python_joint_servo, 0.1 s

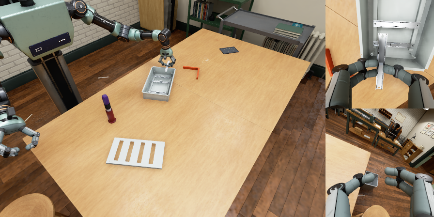R joints 27 29 105 15 -64 74, 701 -399 345, 92 -14 -36, 6 -87 49, 20, tips 0 -19 129, 12 18 131, -12 18 131. L joints 25 45 73 37 -98 16, 510 574 97, 6 9 -99, -87 -49 -10, 8, tips 0 14 129, 12 -11 131, -12 -11 131. Torso joints 691. Base. Camera 1254 -345 877, -45 52 -72, 76 65 -1
right.servo_j([0.479, 0.505, 1.835, 0.265, -1.111, 1.291])
right.gripper.move(0.020)
right.move_thumb(0.000, -0.019, 0.129)
right.move_index(0.012, 0.018, 0.131)
right.move_middle(-0.012, 0.018, 0.131)
left.servo_j([0.431, 0.789, 1.271, 0.644, -1.705, 0.288])
left.gripper.move(0.008)
left.move_thumb(0.000, 0.014, 0.129)
left.move_index(0.012, -0.011, 0.131)
left.move_middle(-0.012, -0.011, 0.131)
torso.move(0.691)
base.move(0.000, 0.000, 0.000)

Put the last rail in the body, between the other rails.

right.move_thumb(0.000, -0.018, 0.129)
right.move_index(0.012, 0.017, 0.131)
right.move_middle(-0.012, 0.017, 0.131)
left.servo_j([0.454, 0.743, 1.281, 0.610, -1.731, 0.037])
left.gripper.move(0.000)
left.move_thumb(0.000, 0.009, 0.128)
left.move_index(0.012, -0.008, 0.129)
left.move_middle(-0.012, -0.008, 0.128)
